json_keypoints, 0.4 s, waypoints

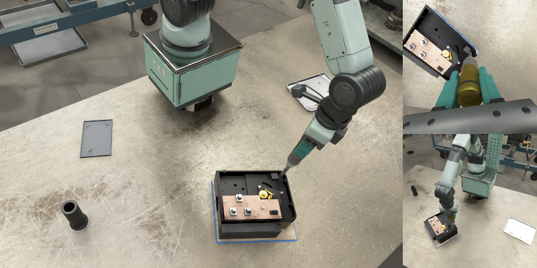R 489 -1 238, -11 -2 -99, -35 94 2, 34. Camera 662 -489 829, -46 40 -80, 57 82 8
{"arm": {"points": [501.6, 0.4, 357.3, 497.9, -26.6, 237.4, 479.1, 23.6, 238.7]}}

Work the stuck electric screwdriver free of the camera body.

{"arm": {"points": [496.0, 5.5, 356.9, 488.5, -8.2, 237.5, 481.1, 11.6, 237.5]}}
